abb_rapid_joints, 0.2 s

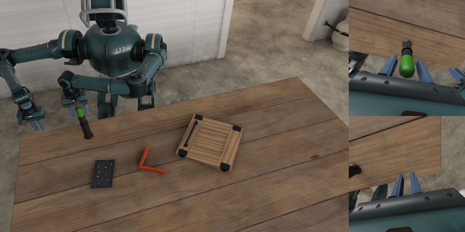R joints 83 73 -90 116 -94 85 22, 390 -330 862, 0 0 -100, 35 -94 -1, 18. L joints 96 -6 -89 90 -84 90 119, 343 -120 934, 0 0 -100, 38 -92 0, 52. Torso joints 334. Base. Camera 1171 401 1847, -68 -5 -73, -8 100 0
T_ROB_R: MoveAbsJ [83.2,73.1,-89.6,115.8,-94.3,85.2,22.1], vmax, fine, tool0;
T_ROB_R: g_MoveTo 17.7;
T_ROB_L: MoveAbsJ [95.7,-5.6,-89.4,90.3,-84.3,90.1,118.6], vmax, fine, tool0;
T_ROB_L: g_MoveTo 52.4;
Set_torso [334.1];
Set_base [0.0,0.0,0.0];

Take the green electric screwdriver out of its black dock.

T_ROB_L: MoveAbsJ [94.4,-5.7,-90.8,90.3,-85.6,88.8,118.6], vmax, fine, tool0;
Set_base [0.0,0.1,0.0];
